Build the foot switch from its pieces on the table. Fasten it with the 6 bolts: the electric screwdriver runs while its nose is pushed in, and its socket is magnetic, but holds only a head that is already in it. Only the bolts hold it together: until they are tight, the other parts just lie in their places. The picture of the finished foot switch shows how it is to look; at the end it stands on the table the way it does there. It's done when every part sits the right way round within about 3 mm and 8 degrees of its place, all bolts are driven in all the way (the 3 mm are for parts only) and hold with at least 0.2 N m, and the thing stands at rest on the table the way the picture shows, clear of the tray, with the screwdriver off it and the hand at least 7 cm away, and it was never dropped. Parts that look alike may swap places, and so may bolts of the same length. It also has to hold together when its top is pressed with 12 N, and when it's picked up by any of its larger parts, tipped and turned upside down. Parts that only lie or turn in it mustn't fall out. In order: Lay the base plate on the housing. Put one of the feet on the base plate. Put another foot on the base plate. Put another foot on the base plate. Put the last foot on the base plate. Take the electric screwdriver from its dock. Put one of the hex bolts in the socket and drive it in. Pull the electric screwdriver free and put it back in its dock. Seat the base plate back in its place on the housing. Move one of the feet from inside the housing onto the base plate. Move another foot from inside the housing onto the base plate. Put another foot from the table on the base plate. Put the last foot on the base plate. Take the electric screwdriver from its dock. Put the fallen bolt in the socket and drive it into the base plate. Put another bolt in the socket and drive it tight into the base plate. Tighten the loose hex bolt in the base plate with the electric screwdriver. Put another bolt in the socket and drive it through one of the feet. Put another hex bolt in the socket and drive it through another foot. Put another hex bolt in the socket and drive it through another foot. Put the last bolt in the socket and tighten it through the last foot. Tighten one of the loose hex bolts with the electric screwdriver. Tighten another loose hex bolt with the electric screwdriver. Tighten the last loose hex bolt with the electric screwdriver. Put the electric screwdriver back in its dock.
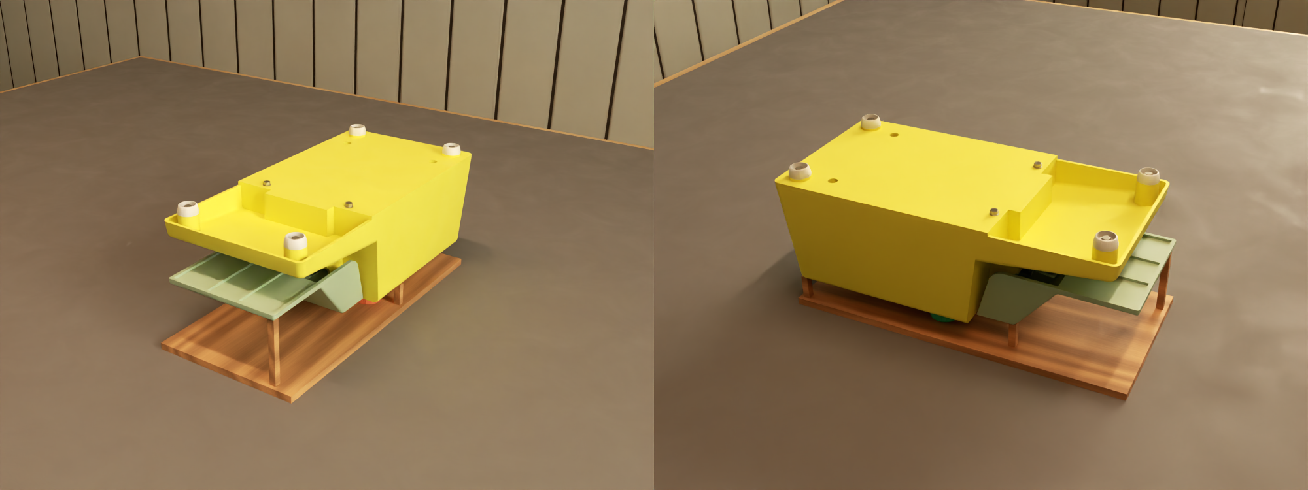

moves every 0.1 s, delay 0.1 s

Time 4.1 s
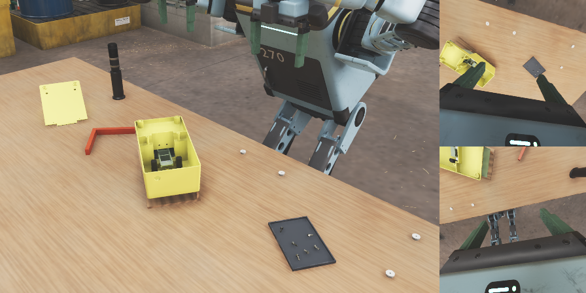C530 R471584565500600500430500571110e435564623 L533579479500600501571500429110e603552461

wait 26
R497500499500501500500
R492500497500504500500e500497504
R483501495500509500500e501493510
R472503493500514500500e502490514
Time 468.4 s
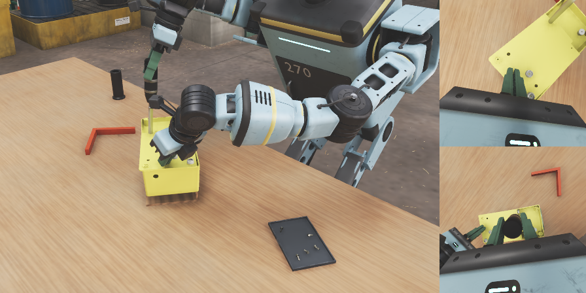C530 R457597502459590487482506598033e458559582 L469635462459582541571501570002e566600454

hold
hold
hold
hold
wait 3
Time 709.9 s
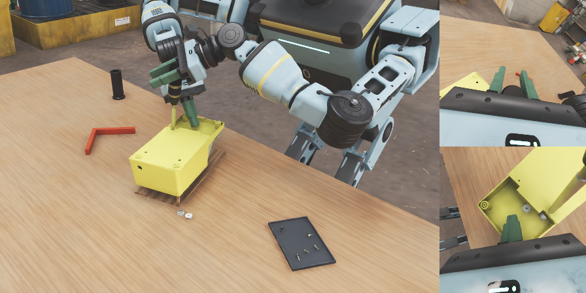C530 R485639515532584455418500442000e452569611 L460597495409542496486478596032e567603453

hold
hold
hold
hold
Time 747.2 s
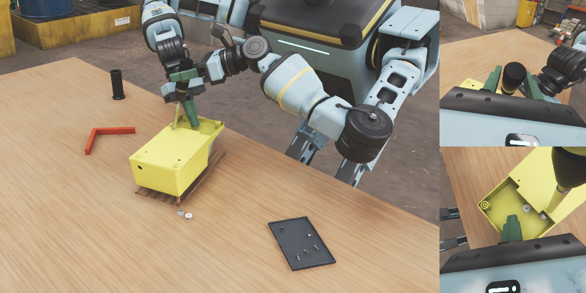C530 R485639515532583454418499442000e452570612 L473598507406530515517505598046e577609447

R500503502
R499497502
R499489503500500500500
R498482503498501499500
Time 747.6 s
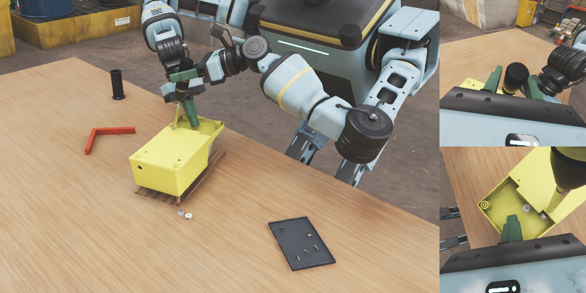C530 R485639516532584456418500442000e452570612 L473598506406530515517505598044e577608447

R496483505495502498500
R494487506491504495500
R492491508487505492500
R491495510485506491500
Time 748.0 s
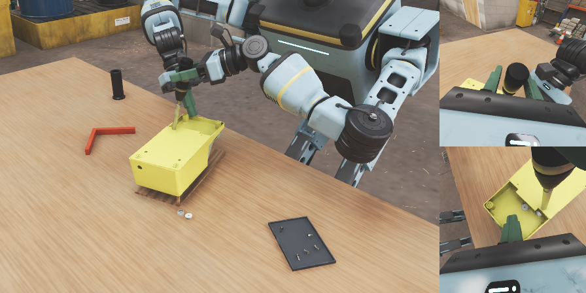C530 R484632518533579448416499445000e453571620 L473598506406530515517505598044e577608447

R491496510485506491500
R492496509485506491500
R492497507487505492500
R494498505491503495500
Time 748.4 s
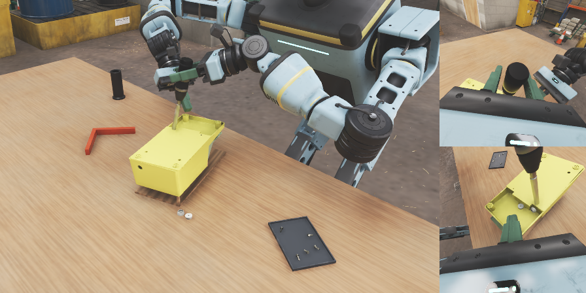C530 R480630522537560429412499453000e456581636 L473598506406530515517505598044e577608447

R496499503495502497500
hold
hold
hold
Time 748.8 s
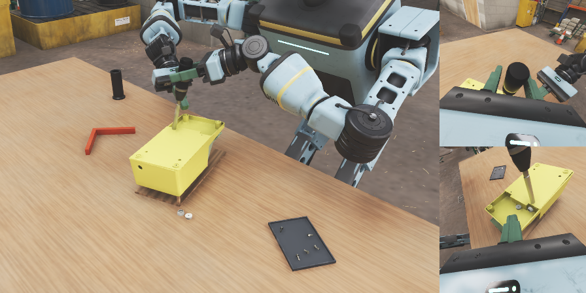C530 R478629524537552423410499456000e458585641 L473598506406530515517505598044e577608447

hold
hold
hold
hold
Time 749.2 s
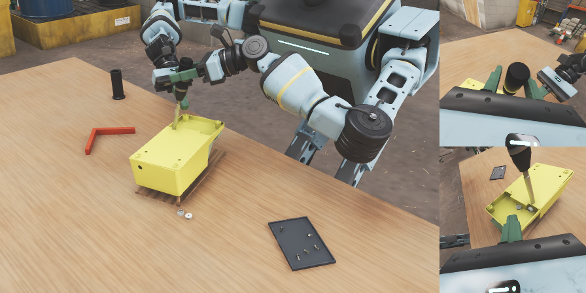C530 R478629523537552423410499456000e458585641 L473598506406530515517505598044e577608447

hold
hold
hold
hold
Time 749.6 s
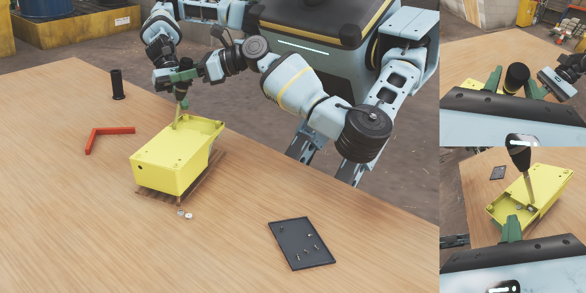C530 R478629523537552423410499456000e458585641 L473598506406530515517505598044e577608447

hold
hold
hold
hold
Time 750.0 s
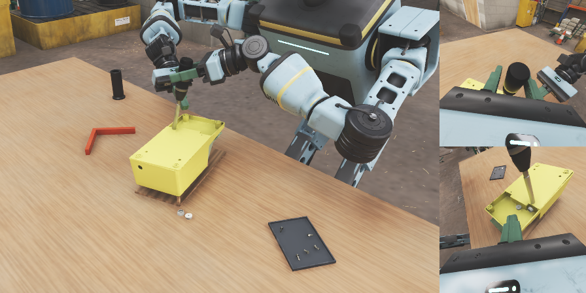C530 R478629523537552423410499456000e458585641 L473598506406530515517505598044e577608447

hold
hold
hold
hold
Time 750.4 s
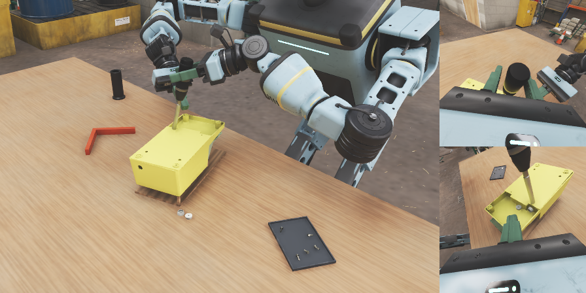C530 R478629523537552423410499456000e458585641 L473598506406530515517505598044e577608447

hold
hold
hold
hold
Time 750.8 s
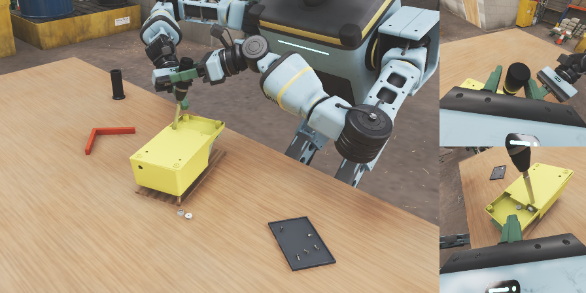C530 R478629523537552423410499456000e458585641 L473598506406530515517505598044e577608447

hold
hold
hold
hold
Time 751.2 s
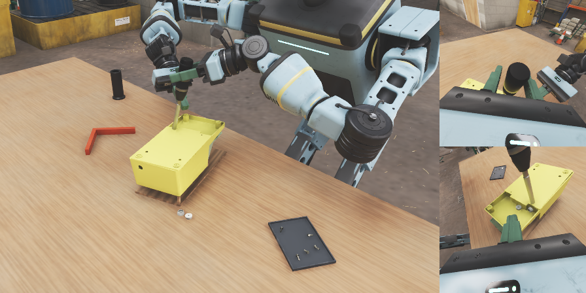C530 R478629523537552423410499456000e458585641 L473598506406530515517505598044e577608447

hold
hold
hold
hold
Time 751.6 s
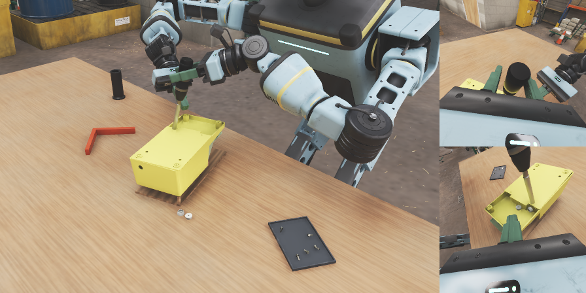C530 R478629523537552423410499456000e458585641 L473598506406530515517505598044e577608447

hold
R500501501
R499504505
R499508508
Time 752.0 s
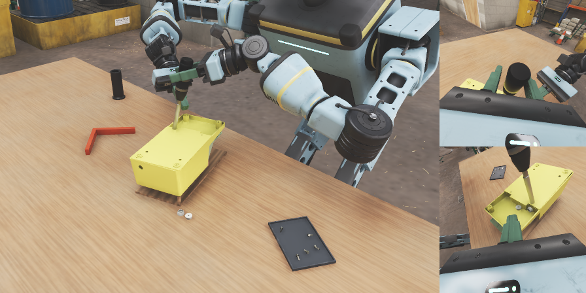C530 R478629524537552423410499456000e458585641 L473598506406530515517505598044e577608447

R499509506
R500508502
R500506500
R500505500
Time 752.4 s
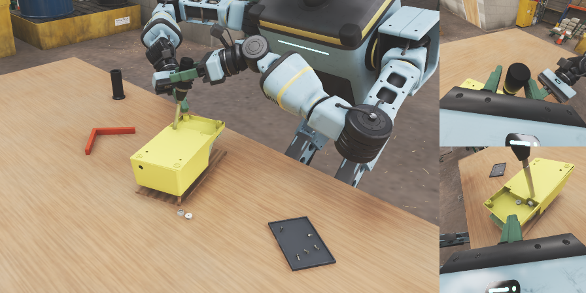C530 R478633526537552423410499456000e459586643 L473598506406530515517505598044e577608447

R500504501
hold
R500504500500500499500
R500505500
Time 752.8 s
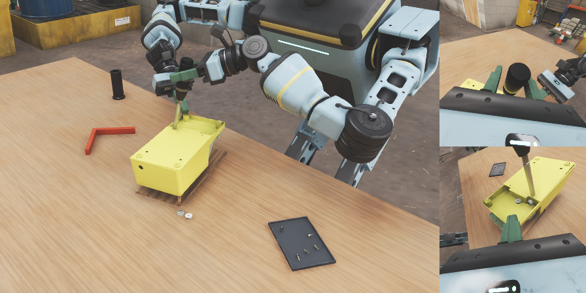C530 R478634526537551423410499456000e459587643 L473598506406530515517505598044e577608447

hold
hold
hold
hold
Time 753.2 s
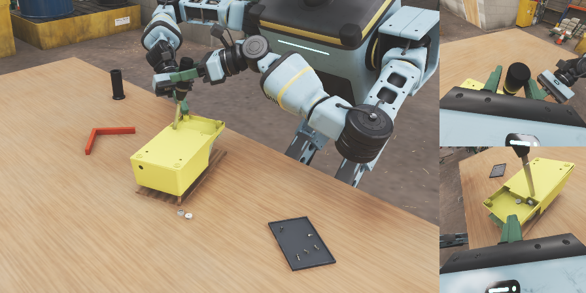C530 R478634526537550422410499456000e459587643 L473598506406530515517505598044e577608447

hold
hold
hold
hold
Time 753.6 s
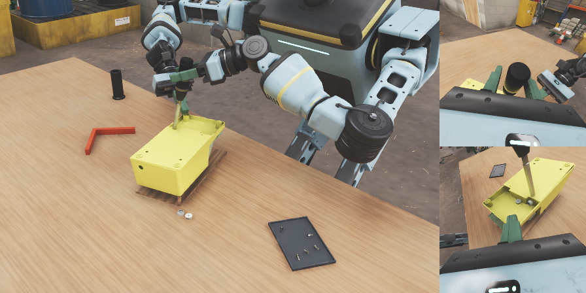C530 R478634526537550422410499456000e459587643 L473598506406530515517505598044e577608447

hold
hold
hold
hold
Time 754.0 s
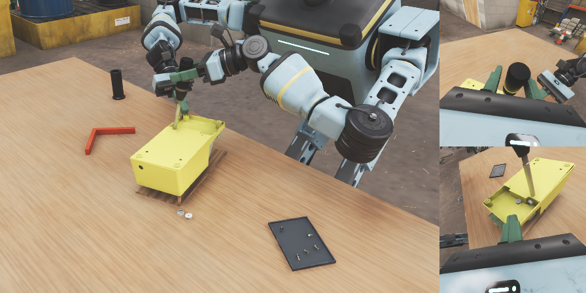C530 R478634526537550422410499456000e459587643 L473598506406530515517505598044e577608447

hold
hold
hold
hold
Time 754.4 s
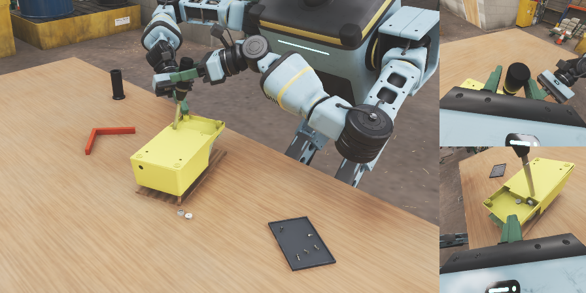C530 R478634526537550422410499456000e459587643 L473598506406530515517505598044e577608447

hold
hold
hold
hold
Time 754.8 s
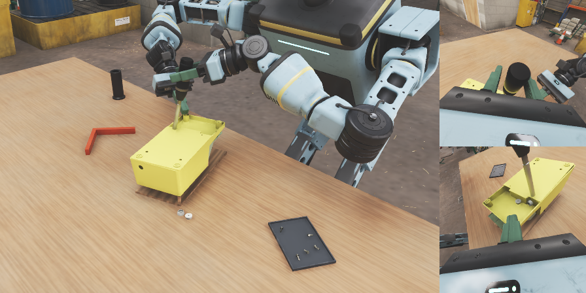C530 R478634526537550422410499456000e459587643 L473598506406530515517505598044e577608447

hold
hold
hold
hold
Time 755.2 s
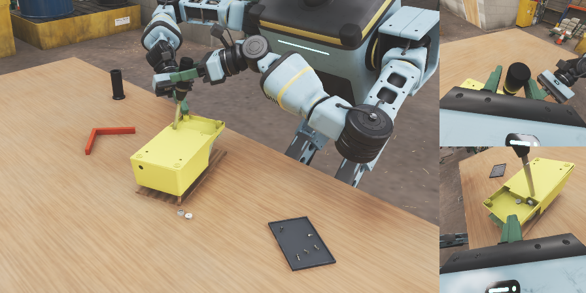C530 R478634526537550422410499456000e459587643 L473598506406530515517505598044e577608447

hold
hold
hold
hold
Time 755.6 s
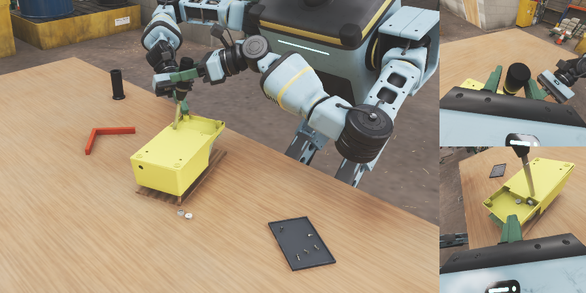C530 R478634526537550422410499456000e459587643 L473598506406530515517505598044e577608447

hold
hold
R500506500
R500507500
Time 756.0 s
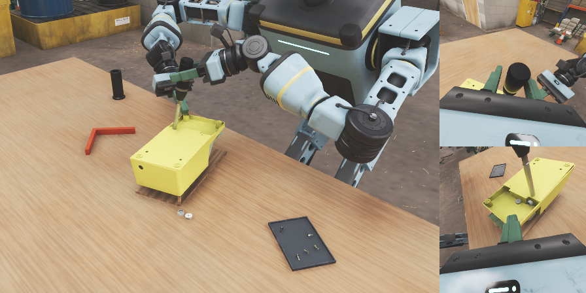C530 R478634526537550422410499456000e459587643 L473598506406530515517505598044e577608447

R500508500
R501509500
hold
hold
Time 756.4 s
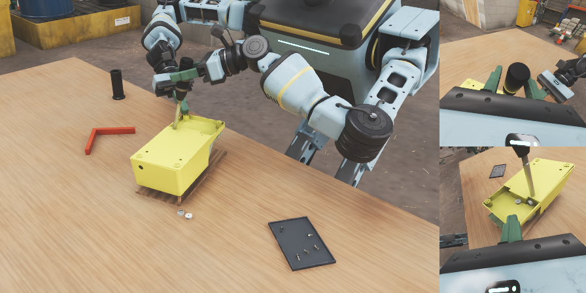C530 R478634526537550422410499456000e459587643 L473598507406530515517505598044e577608447

hold
hold
hold
hold
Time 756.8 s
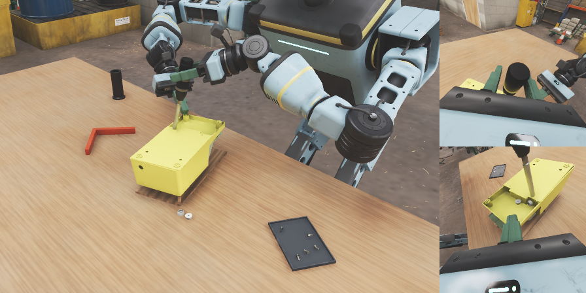C530 R478634526537550422410499456000e459587644 L473598507406530515517505598044e577608447

hold
hold
hold
hold
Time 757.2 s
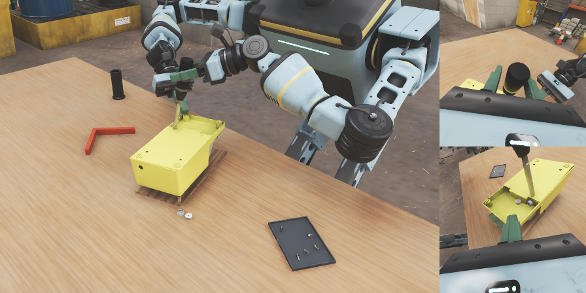C530 R478634526537550422410499456000e459587644 L473598507406530515517505598044e577608447

hold
hold
hold
hold
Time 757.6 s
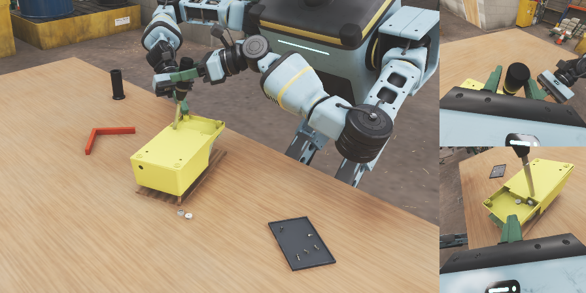C530 R478634526537550422410499456000e459587644 L473598507406530515517505598044e577608447

hold
hold
hold
hold
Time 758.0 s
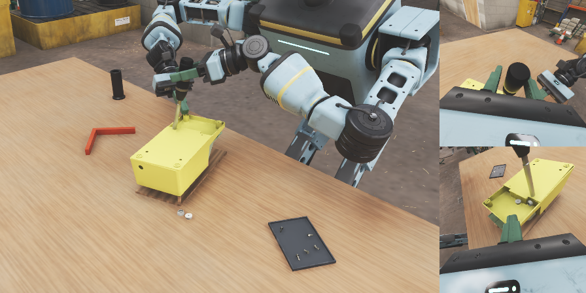C530 R478634526537550422410499456000e459587644 L473598507406530515517505598044e577608447

hold
hold
hold
hold
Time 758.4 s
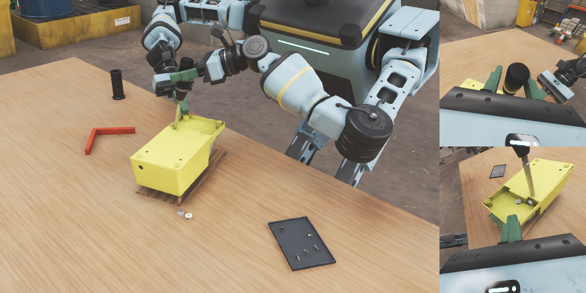C530 R478634526537550422410499456000e459587644 L473598507406530515517505598044e577608447

hold
hold
hold
hold
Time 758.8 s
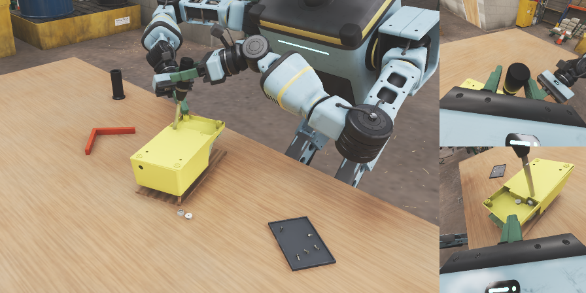C530 R478634526537550422410499456000e459587644 L473598507406530515517505598044e577608447

hold
hold
hold
hold
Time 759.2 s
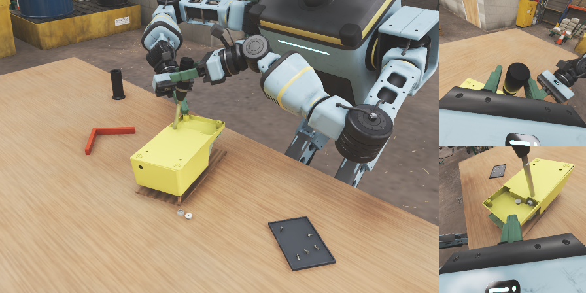C530 R478634526537550422410499456000e459587644 L473598507406530515517505598044e577608447

hold
hold
hold
hold
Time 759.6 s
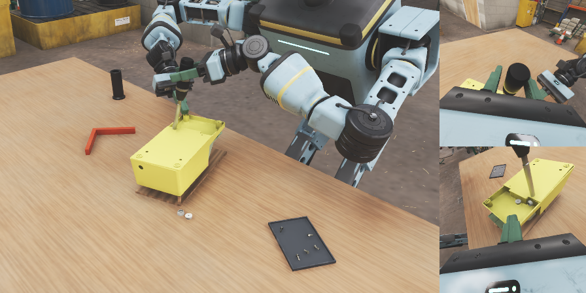C530 R478634526537550422410499456000e459587644 L473598507406530515517505598044e577608447

hold
hold
hold
hold
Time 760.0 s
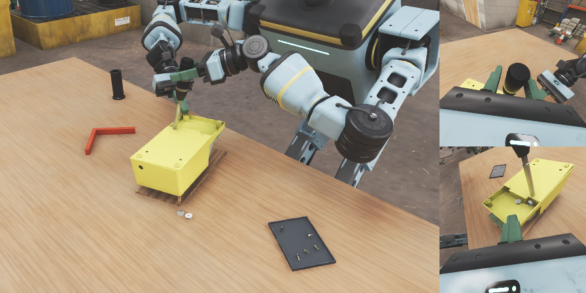C530 R478634526537550422410499456000e459587644 L473598507406530515517505598044e577608447

hold
hold
hold
hold
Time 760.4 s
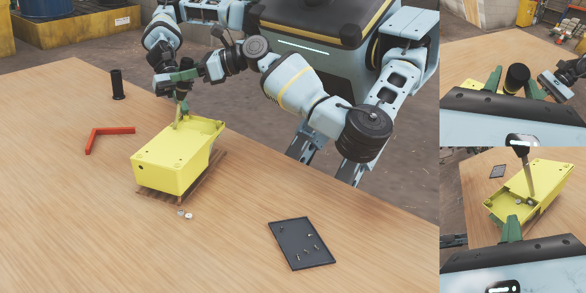C530 R478634526537550422410499456000e459587644 L473598507406530515517505598044e577608447

hold
hold
hold
hold
